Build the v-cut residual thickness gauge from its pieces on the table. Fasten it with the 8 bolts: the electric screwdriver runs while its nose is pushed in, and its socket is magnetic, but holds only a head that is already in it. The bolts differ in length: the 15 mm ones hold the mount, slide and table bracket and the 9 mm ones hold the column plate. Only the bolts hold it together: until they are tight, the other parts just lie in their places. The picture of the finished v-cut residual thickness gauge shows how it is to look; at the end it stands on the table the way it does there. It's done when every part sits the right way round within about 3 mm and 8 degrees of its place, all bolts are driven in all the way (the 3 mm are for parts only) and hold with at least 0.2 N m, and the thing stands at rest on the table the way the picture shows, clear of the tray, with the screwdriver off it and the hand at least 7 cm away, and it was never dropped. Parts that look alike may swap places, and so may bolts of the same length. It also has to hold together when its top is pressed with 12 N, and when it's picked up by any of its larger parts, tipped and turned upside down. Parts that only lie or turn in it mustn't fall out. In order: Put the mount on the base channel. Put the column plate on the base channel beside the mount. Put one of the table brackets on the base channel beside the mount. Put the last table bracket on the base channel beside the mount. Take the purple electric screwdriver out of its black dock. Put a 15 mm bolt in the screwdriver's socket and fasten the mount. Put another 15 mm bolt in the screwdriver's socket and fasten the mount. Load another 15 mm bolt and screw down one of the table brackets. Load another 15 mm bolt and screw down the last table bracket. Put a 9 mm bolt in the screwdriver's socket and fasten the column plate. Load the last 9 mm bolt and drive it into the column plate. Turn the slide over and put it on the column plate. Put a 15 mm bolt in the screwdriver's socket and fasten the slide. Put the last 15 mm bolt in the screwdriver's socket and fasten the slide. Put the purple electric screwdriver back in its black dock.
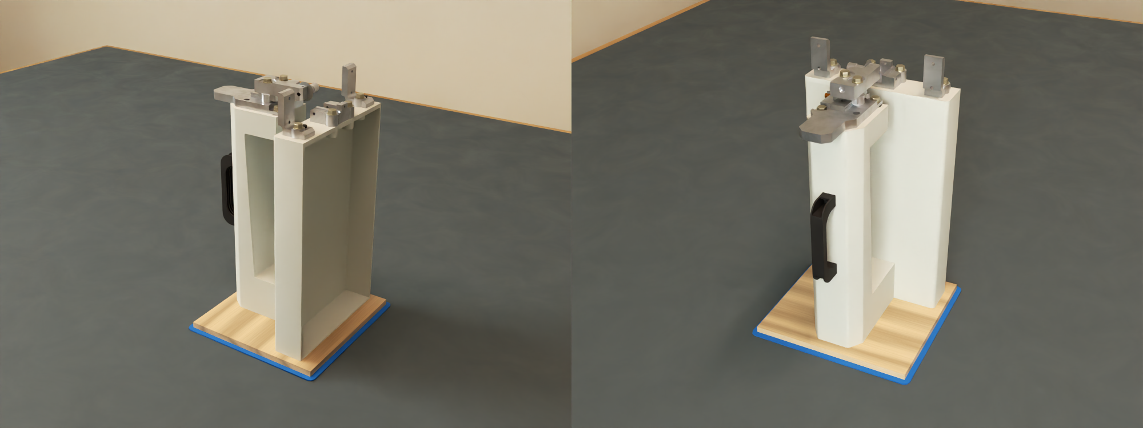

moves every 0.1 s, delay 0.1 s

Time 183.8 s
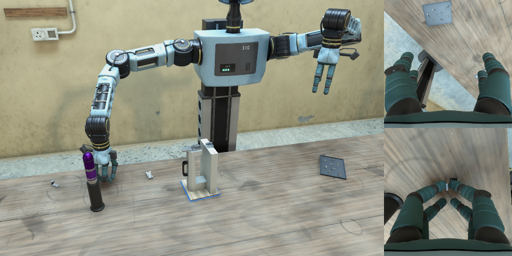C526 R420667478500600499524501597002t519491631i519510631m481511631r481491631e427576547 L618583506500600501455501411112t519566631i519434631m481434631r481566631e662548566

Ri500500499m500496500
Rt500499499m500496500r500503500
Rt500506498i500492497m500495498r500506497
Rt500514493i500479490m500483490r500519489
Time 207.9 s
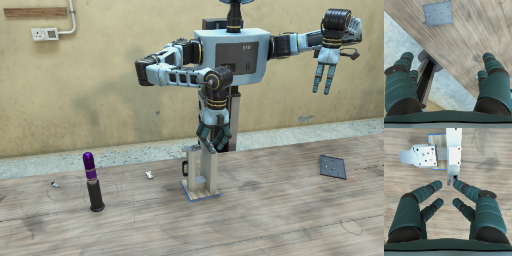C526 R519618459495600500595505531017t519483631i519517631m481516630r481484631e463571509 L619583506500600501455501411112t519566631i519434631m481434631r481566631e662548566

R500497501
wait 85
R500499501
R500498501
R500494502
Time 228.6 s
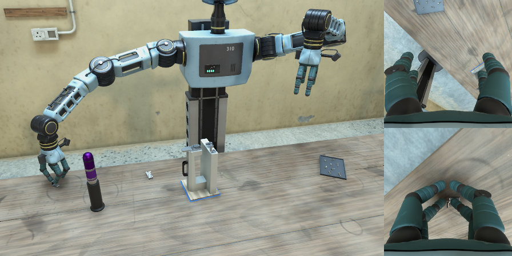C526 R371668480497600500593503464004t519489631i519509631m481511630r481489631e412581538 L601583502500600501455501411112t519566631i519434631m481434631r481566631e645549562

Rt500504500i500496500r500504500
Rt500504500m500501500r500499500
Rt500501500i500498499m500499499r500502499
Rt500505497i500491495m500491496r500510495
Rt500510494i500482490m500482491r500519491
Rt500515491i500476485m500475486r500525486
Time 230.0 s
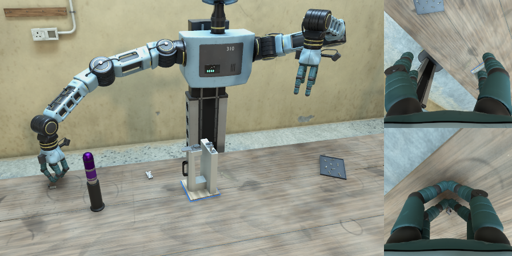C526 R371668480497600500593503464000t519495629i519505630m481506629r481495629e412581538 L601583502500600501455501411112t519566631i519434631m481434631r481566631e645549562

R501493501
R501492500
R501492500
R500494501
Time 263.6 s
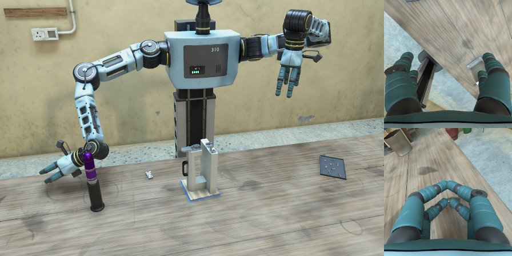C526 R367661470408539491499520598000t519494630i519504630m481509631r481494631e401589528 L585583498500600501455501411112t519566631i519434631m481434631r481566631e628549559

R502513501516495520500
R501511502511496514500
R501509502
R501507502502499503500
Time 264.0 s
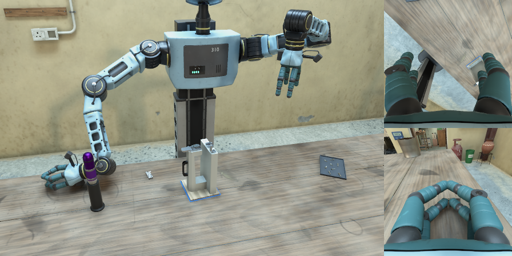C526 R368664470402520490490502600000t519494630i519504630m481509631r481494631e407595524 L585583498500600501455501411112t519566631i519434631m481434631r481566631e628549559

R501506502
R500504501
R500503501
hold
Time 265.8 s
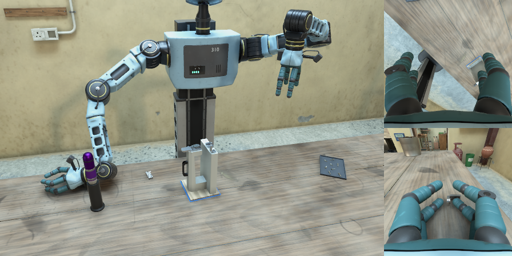C526 R368667470402517490490500599018t519483631i519517631m481518631r481482631e410598523 L585583498500600501455501411112t519566631i519434631m481434631r481566631e628549559

R501499501
R502498501m500499500
R505497501r500501500
R507495501
R510492502
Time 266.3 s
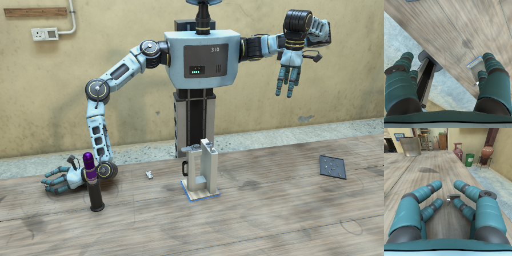C526 R369667470402517490489500599018t519483631i519517631m481517631r481483631e409598523 L585583498500600501455501411112t519566631i519434631m481434631r481566631e628549559

R513487502
R514485502
R511486502
R508490502
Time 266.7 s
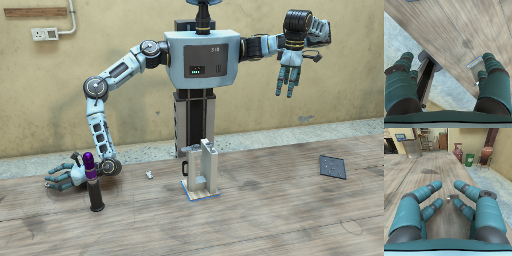C526 R373662471402518490489500599018t519483631i519517631m481517631r481483631e408595524 L585583498500600501455501411112t519566631i519434631m481434631r481566631e628549559

hold
hold
hold
hold
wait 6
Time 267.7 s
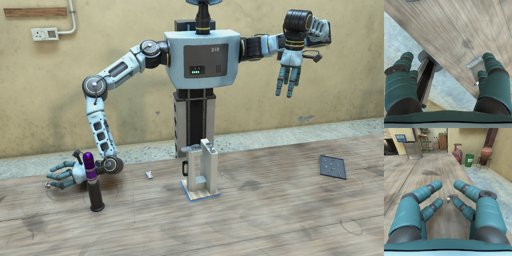C526 R374661471402517490490500599018t519483631i519517631m481517631r481483631e407595524 L585583498500600501455501411112t519566631i519434631m481434631r481566631e628549559

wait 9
R500499501499501498500
R499498501496501496500
R498497502491503490500
R496496504486505485500t500501500
R494495506482507479500i500499500
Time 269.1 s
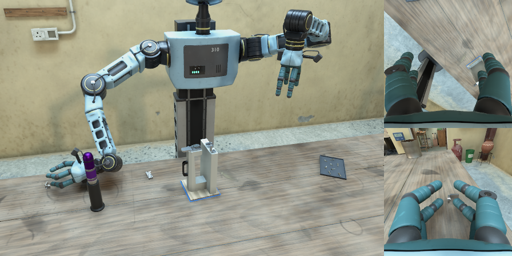C526 R373661471404526491493509599018t519483631i519517631m481517631r481483631e404592526 L585583498500600501455501411112t519566631i519434631m481434631r481566631e628549559

R493495507478509476500
R492495507477512473500
R492496506476514472500
R491496505478516472500
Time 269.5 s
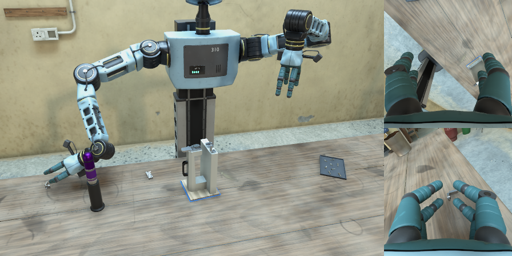C526 R371660473415552492512534593016t519484631i519516631m481517631r481483631e397583534 L585583498500600501455501411112t519566631i519434631m481434631r481566631e628549559

R491496506479518472500
R491497506481520472500
R491498507482522472500
R491499506484523472500
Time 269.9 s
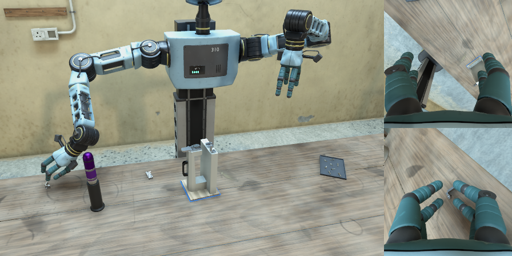C526 R369660475435575495545545577016t519484631i519516631m481517631r481483631e392576541 L585583498500600501455501411112t519566631i519434631m481434631r481566631e628549558

R490499506485524473500
R490500506487525473500
R490500507489526473500
R491501506492527473500
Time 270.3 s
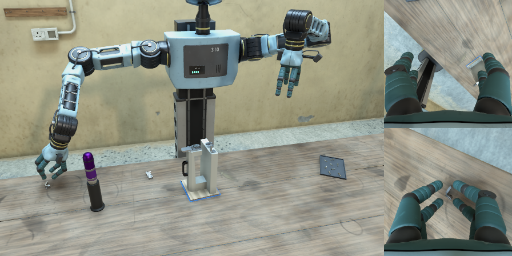C526 R366661477461592497578535551016t519484631i519516631m481517631r481483631e390572546 L585583498500600501455501411112t519566631i519434631m481434631r481566631e628549558

R491502505494528473500
R492502505496526476500
R494503504497524478500
R497502504499518484500
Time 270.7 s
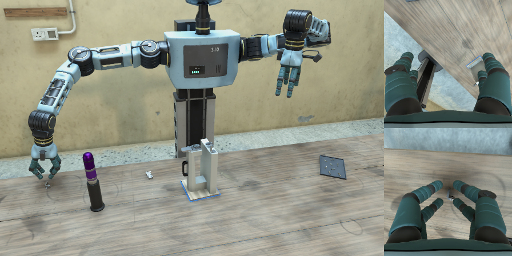C526 R363662478489599499597511522016t519484631i519516631m481517631r481483631e391573544 L585583498500600501455501411112t519566631i519434631m481434631r481566631e628549558

R498501503499513488500
R500500502500507494500
hold
hold
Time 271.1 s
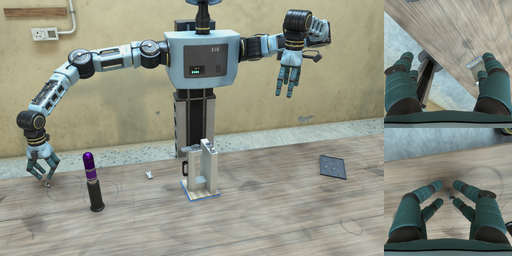C526 R363663479500600500599500510016t519484631i519516631m481517631r481483631e392574542 L585583498500600501455501411112t519566631i519434631m481434631r481566631e628549559

R500499501500500500500
hold
hold
hold
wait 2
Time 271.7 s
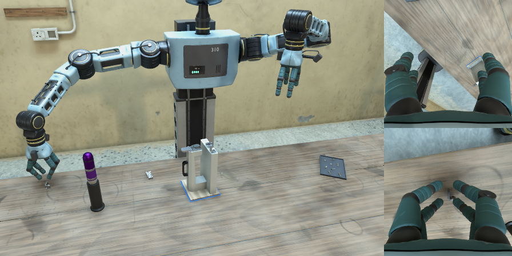C526 R363663479500600500599500510016t519484631i519516631m481517631r481483631e392575542 L585583498500600501455501411112t519566631i519434631m481434631r481566631e628549558

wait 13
R501501502
R501504503499501500500
R501509503
R501512503499502500500
R501513503
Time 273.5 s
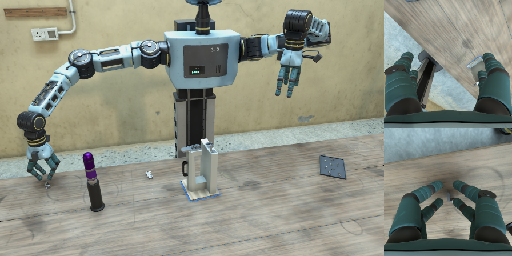C526 R363664479500600499600500509016t519484631i519516631m481517631r481483631e392575542 L585583498500600501455501411112t519566631i519434631m481434631r481566631e628549558

R501513502
R501510502500500500500
R501507501
hold
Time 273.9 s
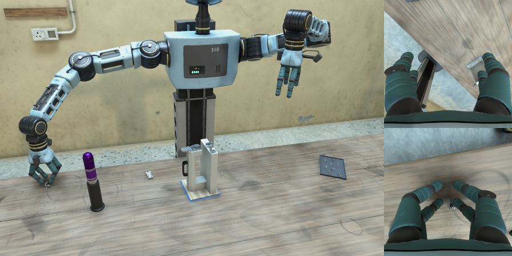C526 R363669479500600499600500508016t519484631i519516631m481517631r481483631e392577541 L585583498500600501455501411112t519566631i519434631m481434631r481566631e628549558

R501502501
hold
hold
Rt500499500
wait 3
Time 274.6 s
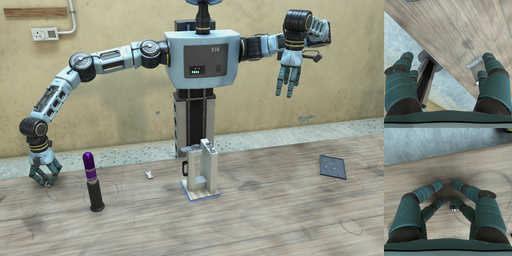C526 R363670479500600499600500508016t519484631i519516631m481517631r481484631e393577540 L585583498500600501455501411112t519566631i519434631m481434631r481566631e628549558

Ri500501500
hold
Rt500501500i500498500m500498500r500502500
Rt500504500i500496500m500496500r500504500
hold
Rt500504500i500496500m500496500r500504500
Rt500504500i500496500m500496500r500504500
Rt500504500i500496500m500496500r500504500
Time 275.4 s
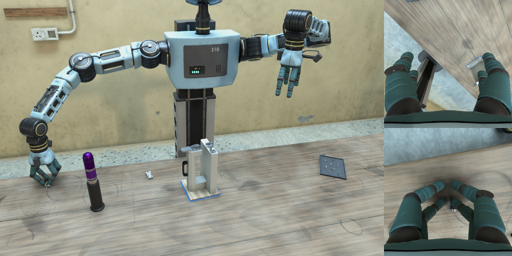C526 R363670479500600499600500508008t519488631i519512631m481512631r481488631e393577540 L585583498500600501455501411112t519566631i519434631m481434631r481566631e628549558

Rt500504500i500496500m500496500r500504500
R501500501t500504500i500496500m500496500r500504500
Rt500504500i500496500m500496500r500504500
Rt500504500i500496500m500501500r500499500
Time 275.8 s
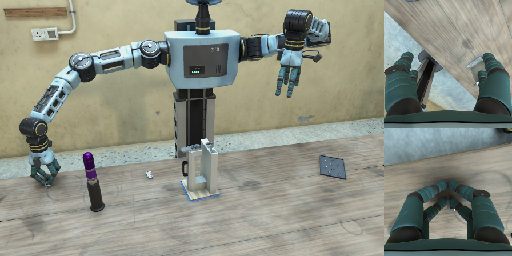C526 R363670479500600499600500508000t519492631i519508631m481509631r481491631e393577540 L585583498500600501455501411112t519566631i519434631m481434631r481566631e628549558

R501500501t500503498i500495497m500493497r500507497
Rt500511494i500482490m500481490r500519490
Rt500518489i500472481m500470481r500530481
Rt500519488i500471479m500468478r500532478
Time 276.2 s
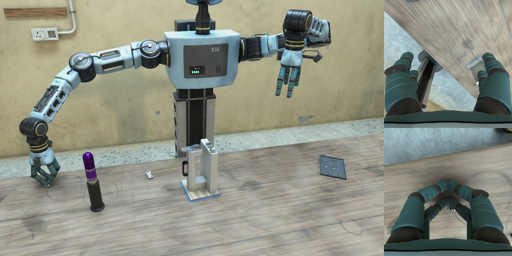C526 R363670479500600499600500508000t519495629i519505630m481507630r481493630e393577540 L585583498500600501455501411112t519566631i519434631m481434631r481566631e628549558

Rm500469479r500531479
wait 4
R501498501
R500497501
R500495501
R501494501
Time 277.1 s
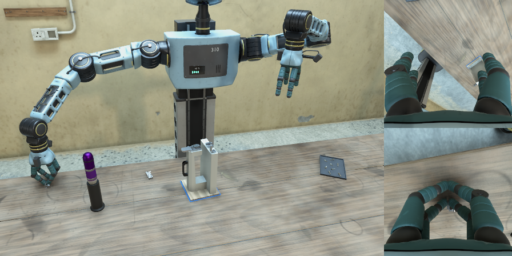C526 R363670479500600499600500508000t519495629i519505630m481507630r481493630e392577541 L585583498500600501455501411112t519566631i519434631m481434631r481566631e628549558

R502493501
R501492501
R501492501
R500494501
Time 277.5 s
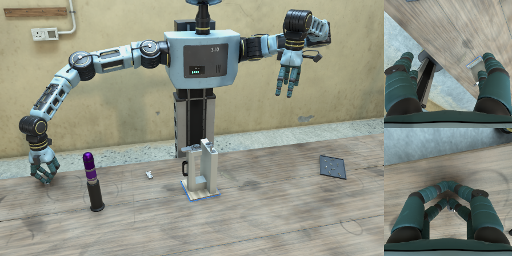C526 R363668480500600499600500508000t519495629i519505630m481507630r481493630e392576541 L585583498500600501455501411112t519566631i519434631m481434631r481566631e628549558

hold
hold
hold
hold
R501499501
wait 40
R504496501500502498500
R508493500500506495500
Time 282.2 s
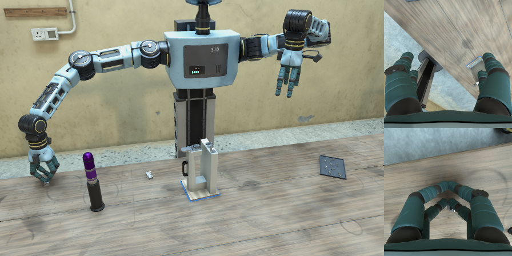C526 R363667479500600499600500508000t519495629i519505630m481507630r481493630e392576542 L585583498500600501455501411112t519566631i519434631m481434631r481566631e628549558

R517489499500512490500
R526487499501517485500
R537485498502523480500
R544485497503527477500
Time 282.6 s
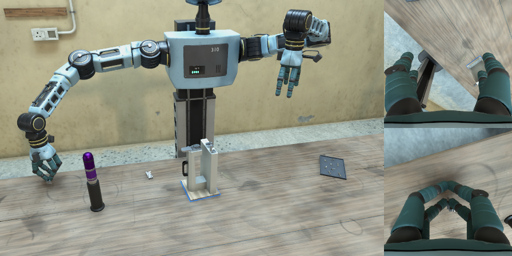C526 R369664479512599499599488494000t519495629i519505630m481507630r481493630e391574543 L585583498500600501455501411112t519566631i519434631m481434631r481566631e628549558

R549487497505529474500
R551490497508529473500
R553492497510528472500
R554494496512528472500
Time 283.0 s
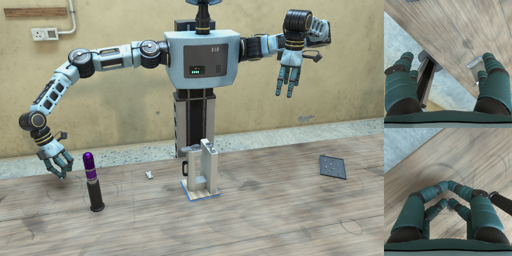C526 R384660478536593497587465464000t519495629i519505630m481507630r481493630e391574543 L585583498500600501455501411112t519566631i519434631m481434631r481566631e628549558

R554496496514526471500
R553497496516525471500
R553497496518523471500
R554497496520522471500
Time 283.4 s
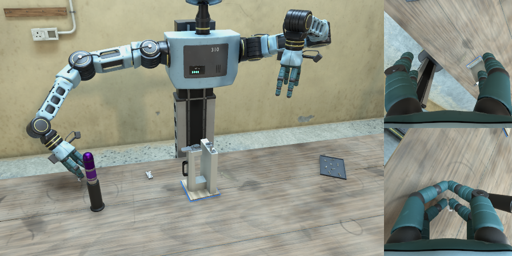C526 R403658476563577495556449434000t519495629i519505630m481507630r481493630e392576541 L585583498500600501455501411112t519566631i519434631m481434631r481566631e628549558

R552498497520519473500
R549500497520516474500
R547501497521514475500
R550503497523513474500
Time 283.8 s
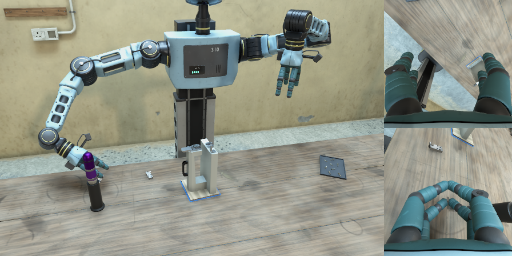C526 R421657475583555493522455413000t519495629i519505630m481507630r481493630e394582539 L585583498500600501455501411112t519566631i519434631m481434631r481566631e628549558

R550505497524512473500
R550508498525510473500
R544510499523508475500
R537511499519506479500e526543498
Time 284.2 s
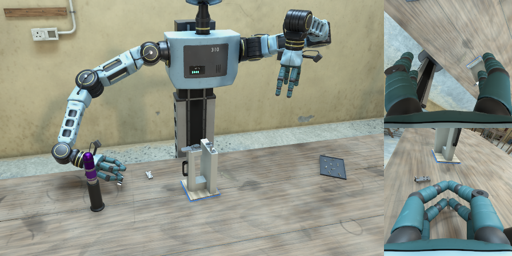C526 R438658473595529492499479402000t519495629i519505630m481507630r481493630e399596538 L585583498500600501455501411112t519566631i519434631m481434631r481566631e628549558

R526510500514504485500
R515510501508502491500
R507508501504501496500e513516498
R503506501
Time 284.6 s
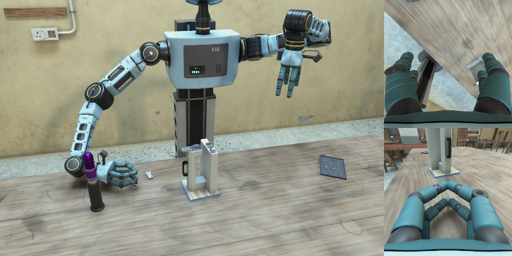C526 R449662473599510491491500400000t519495629i519505630m481507630r481493630e407609537 L585583498500600501455501411112t519566631i519434631m481434631r481566631e628549558

R501504501
R500503501
hold
Re504505500
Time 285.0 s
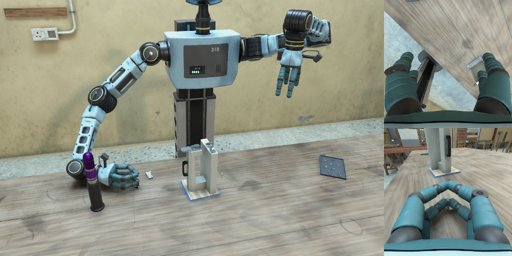C526 R449664473599509491491501400000t519495629i519505630m481507630r481493630e409610537 L585583498500600501455501411112t519566631i519434631m481434631r481566631e628549558

hold
hold
hold
hold
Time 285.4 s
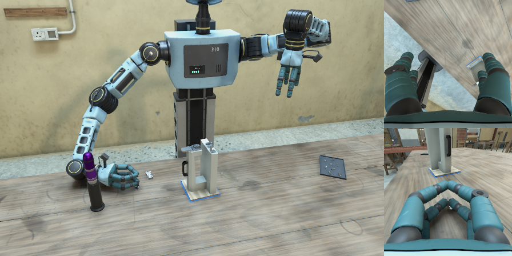C526 R449664473599509491491501400000t519495629i519505630m481507630r481493630e409612537 L585583498500600501455501411112t519566631i519434631m481434631r481566631e628549558

hold
Rt500517490i500473481m500470480r500530480
Rt500509495i500483490m500481489r500519489
Rt500496500i500501498m500498497r500502497
Rt500489502i500511502m500509501r500491501
Ri500512502m500510501r500490501
Rm500510501r500490501
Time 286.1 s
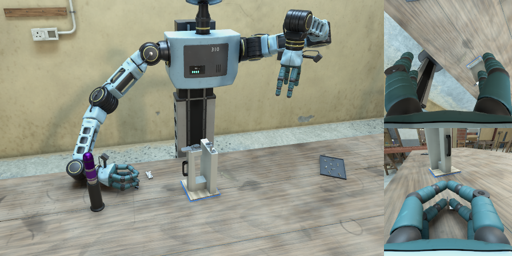C526 R449664473599509491491501400005t519488630i519509630m481511630r481489630e409612537 L585583498500600501455501411112t519566631i519434631m481434631r481566631e628549558

R501499501m500505501r500496501
Rm500501500
R500499501m500499500r500501500
R498498501
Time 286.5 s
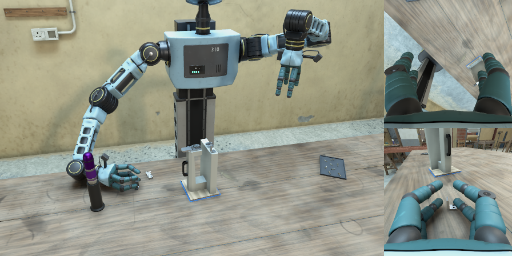C526 R449664473599509491491501400016t519484631i519516631m481518631r481483631e409612537 L585583498500600501455501411112t519566631i519434631m481434631r481566631e628549559

R496497501
R494495502
R491493503e498501504
R489488503
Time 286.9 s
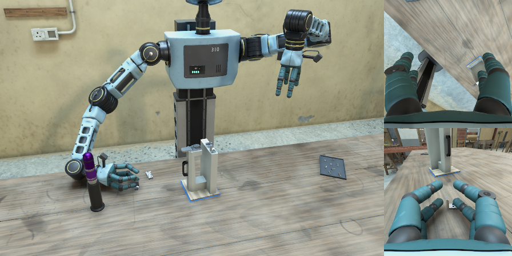C526 R448663473599509491491501400017t519484631i519517631m481517631r481483631e409611537 L585583498500600501455501411112t519566631i519434631m481434631r481566631e628549558

R488485503e495499508
R490485502
R493489502
R496494502
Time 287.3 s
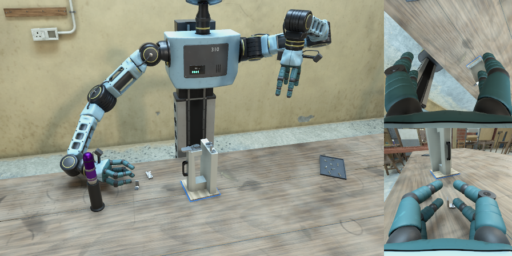C526 R444659474599510491491501400017t519484631i519517631m481517631r481483631e407610540 L585583498500600501455501411112t519566631i519434631m481434631r481566631e628549558

hold
hold
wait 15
R501499501
R501498500500500504500
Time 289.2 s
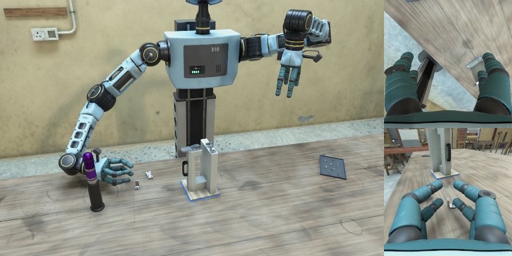C526 R443658474599509491491501400017t519484631i519517631m481517631r481483631e406610540 L585583498500600501455501411112t519566631i519434631m481434631r481566631e628549558

R503498500500500509500e491494509
R505496500501500517500e483487517
R508495501502500525500e478478520
R510493500503500532500
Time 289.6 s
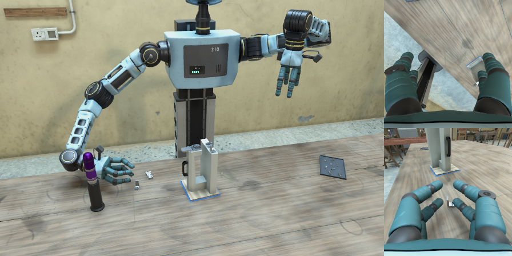C526 R444658474597522491491501400017t519484631i519517631m481517631r481483631e404608543 L585583498500600501455501411112t519566631i519434631m481434631r481566631e628549558

R513493500503500537500
R515494500503499540500
R516496501503499541500
R516496501503499541500
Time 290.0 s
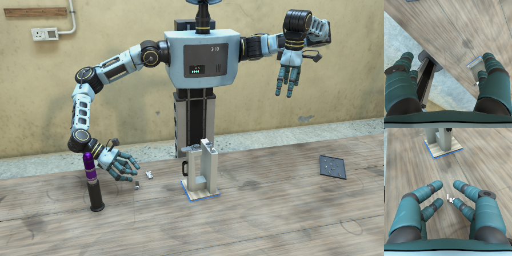C526 R448658473579561494491501400017t519484631i519517631m481517631r481483631e395593547 L585583498500600501455501411112t519566631i519434631m481434631r481566631e628548558

R515497500503499541500
R515498499503499541500
R514500498503500540500
R513501497502500537500
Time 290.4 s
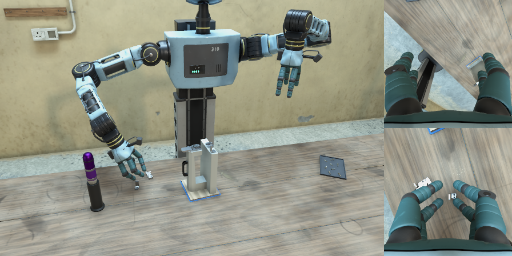C526 R452658474542591498493501400017t519484631i519517631m481517631r481483631e394587541 L585583498500600501455501411112t519566631i519434631m481434631r481566631e628548558

R511502497502500533500
R508501499502500525500
R506501500501500518500
hold
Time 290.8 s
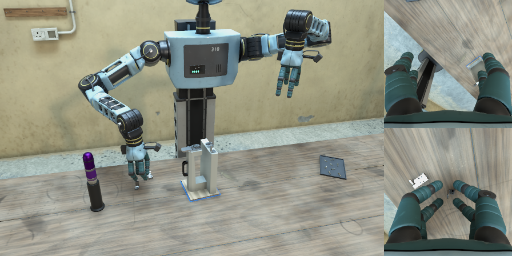C526 R455659473507600500493501400017t519484631i519517631m481517631r481483631e402597533 L585583498500600501455501411112t519566631i519434631m481434631r481566631e628548558

hold
hold
hold
hold
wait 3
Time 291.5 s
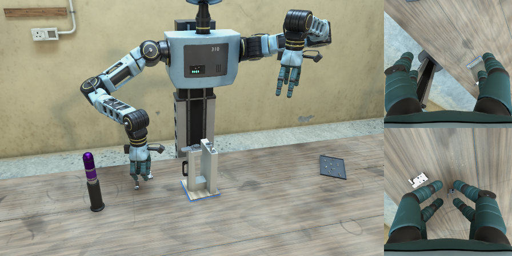C526 R455659473501600501493501400017t519484631i519517631m481517631r481483631e405599531 L585583498500600501455501411112t519566631i519434631m481434631r481566631e628548559

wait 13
R500501501
R499504501500501501500
R499508501
R499512501
R499514501500501500500
